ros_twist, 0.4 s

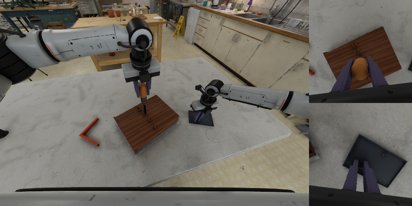R 486 -261 15, 0 0 -100, 19 -98 0, 13. L 500 56 229, 16 6 -98, 35 -94 0, 37. Base. Head 0 50. Camera 147 0 577, 64 0 -77, 0 -100 0

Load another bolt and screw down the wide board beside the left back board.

right_twist: {linear: {x: 0.000, y: 0.000, z: 0.000}, angular: {x: 0.00, y: 0.00, z: 0.00}}
right_gripper: {position: 0.000}
left_twist: {linear: {x: 0.002, y: 0.001, z: -0.006}, angular: {x: 0.00, y: 0.00, z: 0.00}}
left_gripper: {position: 0.027}
cmd_vel: {linear: {x: 0.000, y: 0.000}, angular: {z: 0.000}}
head: {pan: 0.00, tilt: 0.00}
